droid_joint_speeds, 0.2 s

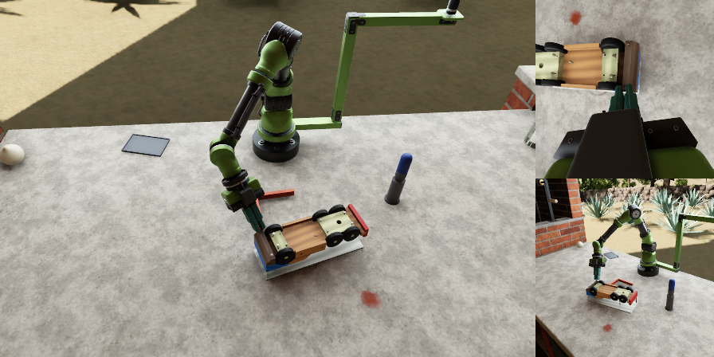R joints -4 27 -37 114 52 62 -122, 435 -88 869, 45 38 -81, 49 -86 -13, 6. Camera 1060 -115 1685, -70 6 -71, 7 100 1

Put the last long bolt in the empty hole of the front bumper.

[0.00, 0.00, 0.00, 0.00, 0.00, 0.00, 0.00, 1.00]
